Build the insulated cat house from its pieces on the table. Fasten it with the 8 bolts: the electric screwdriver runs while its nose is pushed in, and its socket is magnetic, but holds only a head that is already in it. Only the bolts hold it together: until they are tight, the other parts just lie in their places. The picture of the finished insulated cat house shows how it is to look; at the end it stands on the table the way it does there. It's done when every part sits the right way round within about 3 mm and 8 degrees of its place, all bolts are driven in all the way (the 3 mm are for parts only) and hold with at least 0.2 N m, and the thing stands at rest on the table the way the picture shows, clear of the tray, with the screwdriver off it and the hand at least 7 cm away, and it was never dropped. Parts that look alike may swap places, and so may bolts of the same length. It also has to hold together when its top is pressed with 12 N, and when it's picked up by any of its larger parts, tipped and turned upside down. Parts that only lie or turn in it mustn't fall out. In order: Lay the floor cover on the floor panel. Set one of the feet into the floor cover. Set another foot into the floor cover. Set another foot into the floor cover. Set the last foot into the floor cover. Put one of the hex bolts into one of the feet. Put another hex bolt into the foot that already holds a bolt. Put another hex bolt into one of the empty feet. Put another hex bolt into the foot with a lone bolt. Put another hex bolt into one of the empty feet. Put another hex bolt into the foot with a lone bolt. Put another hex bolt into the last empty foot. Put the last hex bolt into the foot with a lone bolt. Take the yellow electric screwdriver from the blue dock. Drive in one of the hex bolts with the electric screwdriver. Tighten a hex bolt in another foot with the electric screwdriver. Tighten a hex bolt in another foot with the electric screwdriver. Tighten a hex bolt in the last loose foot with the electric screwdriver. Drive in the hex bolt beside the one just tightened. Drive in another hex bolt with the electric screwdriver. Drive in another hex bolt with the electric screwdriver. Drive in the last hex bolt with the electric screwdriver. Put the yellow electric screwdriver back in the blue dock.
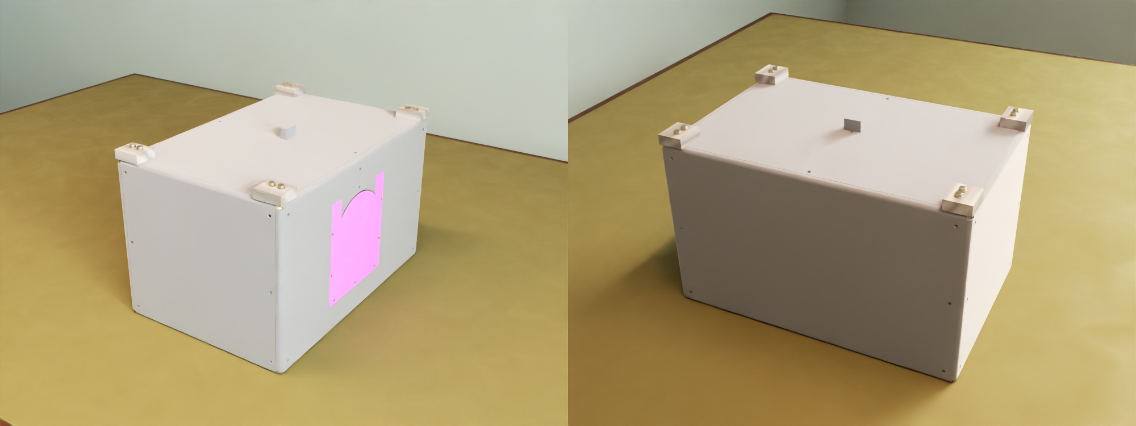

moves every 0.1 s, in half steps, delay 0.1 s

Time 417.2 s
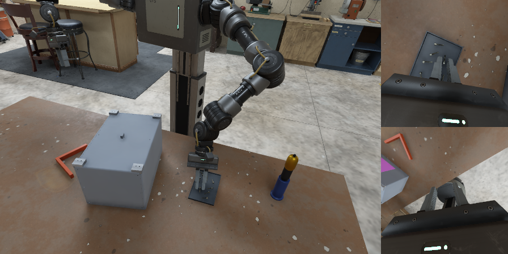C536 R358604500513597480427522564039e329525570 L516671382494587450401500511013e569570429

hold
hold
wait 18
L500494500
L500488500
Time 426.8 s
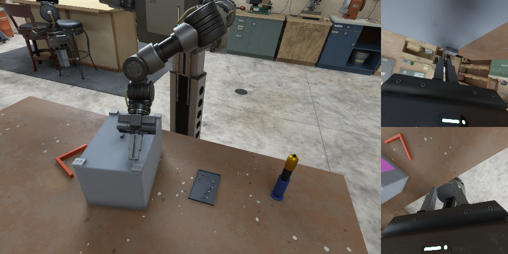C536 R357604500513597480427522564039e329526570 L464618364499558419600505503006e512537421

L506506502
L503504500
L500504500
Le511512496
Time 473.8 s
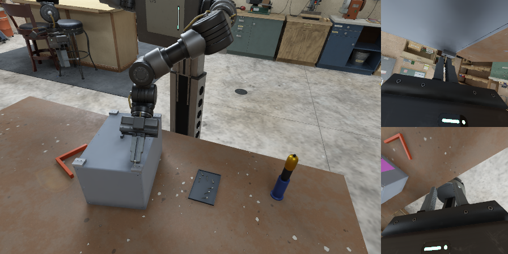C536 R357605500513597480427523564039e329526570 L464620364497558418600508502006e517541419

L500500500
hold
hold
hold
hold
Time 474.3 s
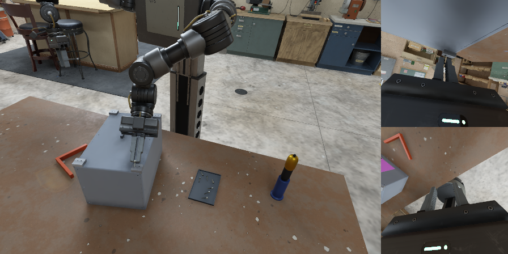C536 R357605500513597480427522564039e329526570 L464620364497558419600508502006e517541419

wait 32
L500496500
L501496498
L504498498
hold
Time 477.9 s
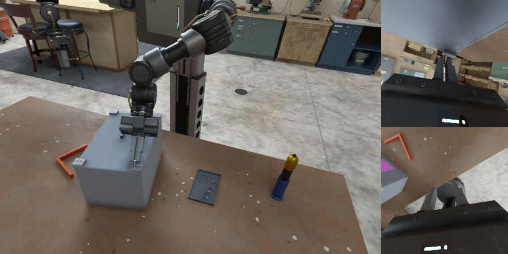C536 R357605500513597480427522564039e329526570 L464620364497558419600508502006e517541419

L502502501
L500502500
L500504500
L500504500
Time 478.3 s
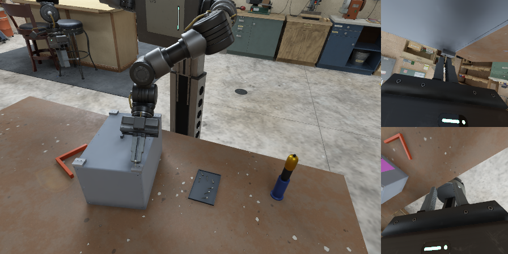C536 R357605500513597480427522564039e329526570 L465620364497558419600508502006e518541419

hold
L500506500
L500508500
L500500500
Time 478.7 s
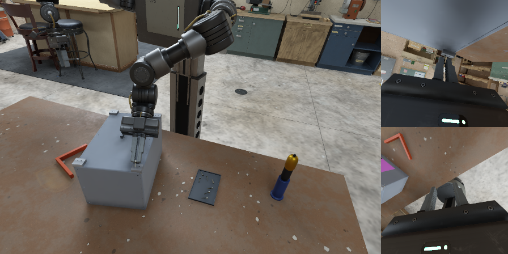C536 R358605500513597480427523564039e329526570 L465620364497558418600508502006e517541419

hold
hold
hold
hold
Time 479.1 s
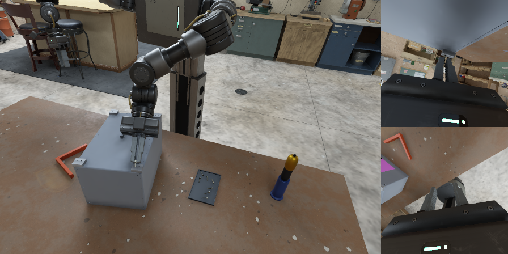C536 R357605500513597480427522564039e329526570 L465620364497558419600508502006e518541419

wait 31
L500498500
L500496500
L499496502
L497498503
L497500503
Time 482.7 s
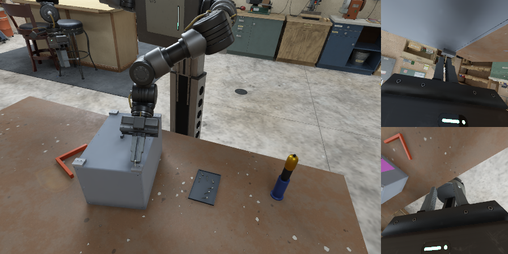C536 R357605500513597480427522564039e329526570 L464620364497558419600508502006e517541419

L499502502
L500504500
L500504500
L502504501
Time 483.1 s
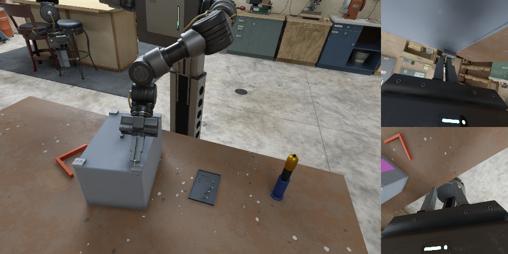C536 R357605500513597480427522564039e329526570 L464620364497558419600508502006e517541419

L502504501
L500506500
L500500500
hold
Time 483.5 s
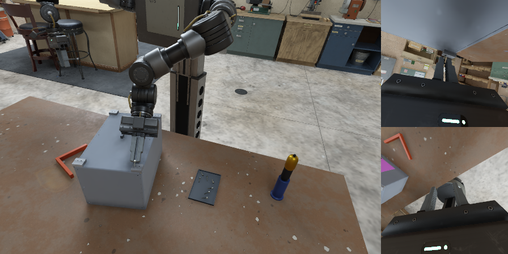C536 R357605500513597480427523564039e329526570 L464620364497558418600508502006e517541419

hold
hold
hold
hold
hold
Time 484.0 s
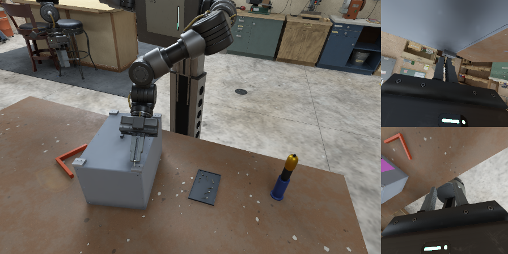C536 R357605500513597480427522564039e329526570 L464620364497558419600508502006e517541419

hold
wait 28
L501498498
L501496498
L503496500
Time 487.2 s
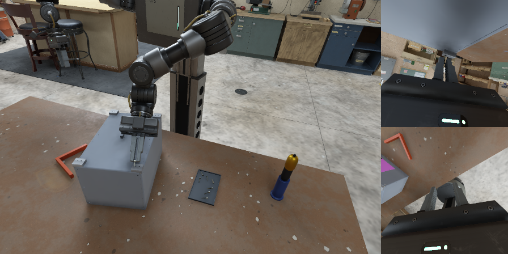C536 R357605500513597480427522564039e329526570 L464620364497558419600508502006e517541419

L504498501
L503500500
L501502498
L501504498
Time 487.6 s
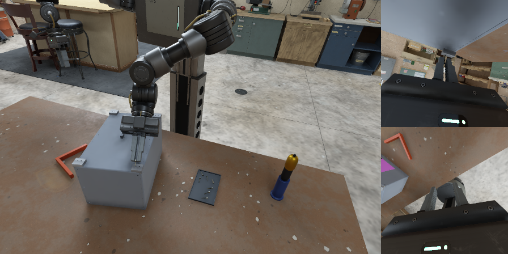C536 R357605500513597480427522564039e329526570 L465620364497558419600508502006e518541419

L502504501
L502504501
L502504501
L500506500
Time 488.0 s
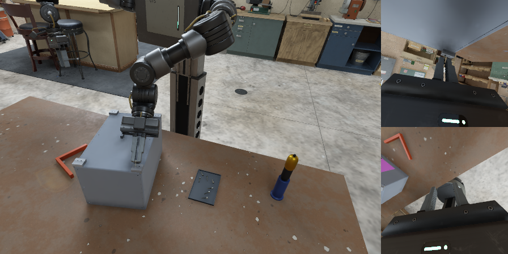C536 R357605500513597480427522564039e329526570 L465620364497558419600508502006e518541419

L500506500
L500504500
hold
hold
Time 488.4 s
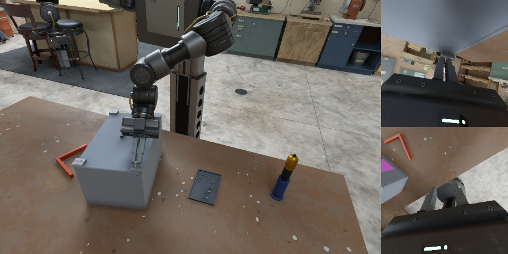C536 R357605500513597480427522564039e329526570 L465621364497558419600508502006e518542419

L500500500
hold
hold
hold
hold
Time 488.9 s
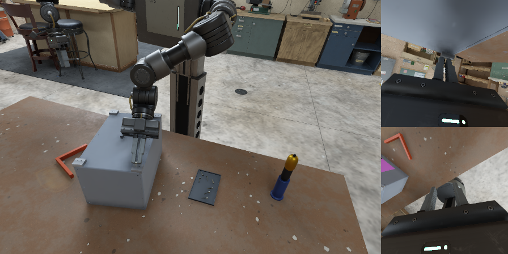C536 R357605500513597480427522564039e329526570 L465621364497558419600508502006e518542419

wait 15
L500500500500498500514
L500500500500498500506
hold
hold
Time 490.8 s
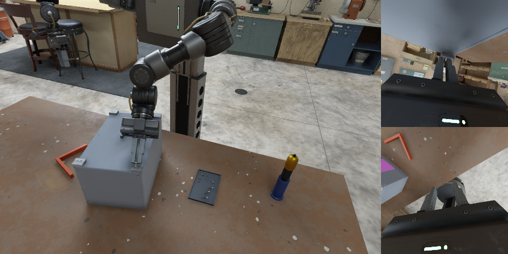C536 R357605500513597480427522564039e329526570 L465621364497558419600508502020e517542419

hold
hold
hold
hold
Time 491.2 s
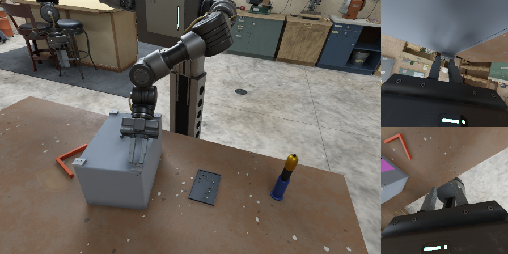C536 R357605500513597480427522564039e329526570 L465621364497558419600508502012e517542419

hold
hold
hold
hold
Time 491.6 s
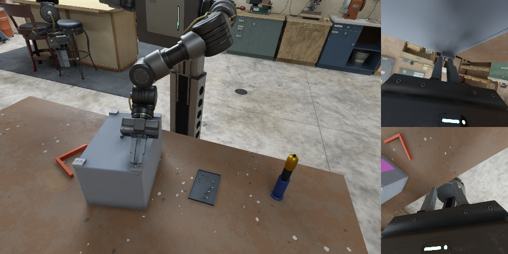C536 R357605500513597480427522564039e329526570 L465621364497558419600508502012e517542419

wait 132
L500498503
L501494506
L501488511502500501500
L503482518
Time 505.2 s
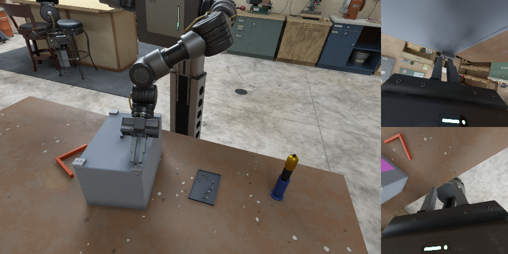C536 R357605500513597480427522564039e329526570 L465620365497559419600508502012e518542419

L514478530507500504500
L528478539515498504500
L549480544524496509500
L566484549534496513500
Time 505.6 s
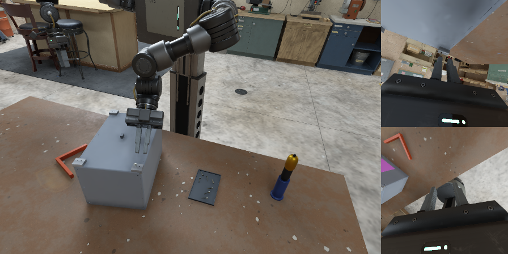C536 R357605500513597480427523564039e329526570 L470616372496566425599511504012e525537418

L581492552543494515500e616468498
L587502552547492516500
L587518549550492515500
L582534545552492515500
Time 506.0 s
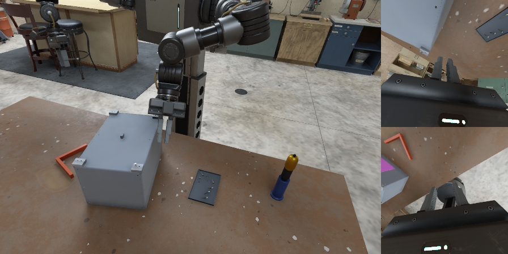C536 R358605500513597480427522564039e329525570 L487616383490585448597519514012e550533419

L572552539554490514500
L561570536552490512500
L557584532551490511500
L554588529551490511500
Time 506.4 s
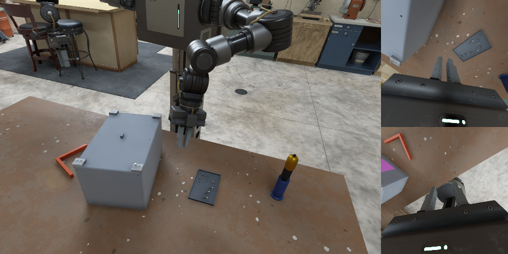C536 R358605500513597480427523564039e329525570 L500630390485597481594520528012e564540422

L553592531552490509500
L553592531552488507500
L551592529550488505500
L549588528550490505500
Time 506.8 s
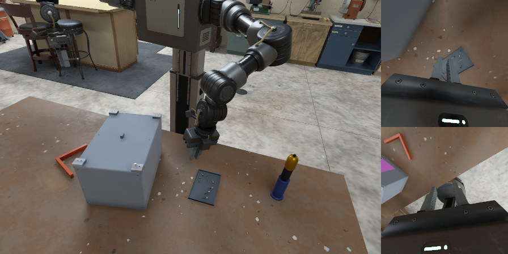C536 R358605500513597480427522564039e329525570 L511649396480597515590512542012e564551423

L544580526546492504500
L536566522537492502500e438554493
L526548516527494502500
L518530510517496501500
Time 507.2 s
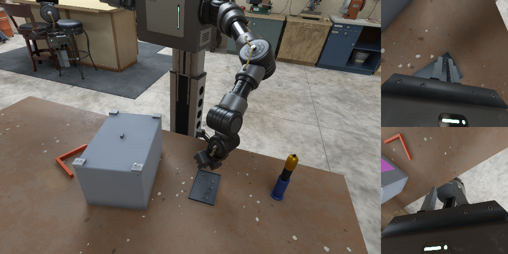C536 R357605500513597480427522564039e329525570 L519663401476588540588502548012e553563422

L509514505508498499500
hold
hold
hold
